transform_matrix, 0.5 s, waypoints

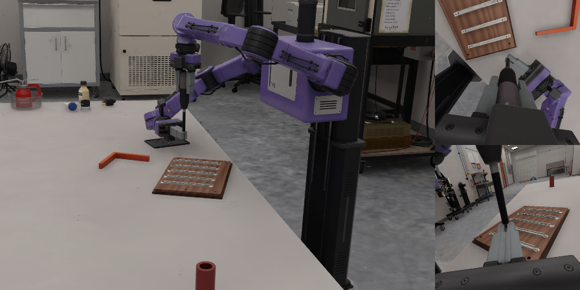R 455 -95 92, -17 99 -1, 99 17 0, 3. L 453 -87 255, 0 0 -100, 58 -82 0, 32. Base. Camera 1130 1771 667, -38 -88 -29, -92 39 4
right matrix: -0.002 0.985 -0.171 0.455 0.010 0.171 0.985 -0.095 1.000 0.000 -0.010 0.092; gripper: 0.003
left matrix: 0.817 0.576 0.002 0.453 0.576 -0.817 0.001 -0.087 0.002 0.000 -1.000 0.255; gripper: 0.032
base: 0.000 0.000 0.000

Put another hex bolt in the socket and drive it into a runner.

right matrix: -0.002 0.986 -0.166 0.455 0.009 0.166 0.986 -0.095 1.000 0.001 -0.009 0.092; gripper: 0.005
left matrix: 0.817 0.577 -0.003 0.454 0.577 -0.817 0.000 -0.086 -0.002 -0.002 -1.000 0.255; gripper: 0.022
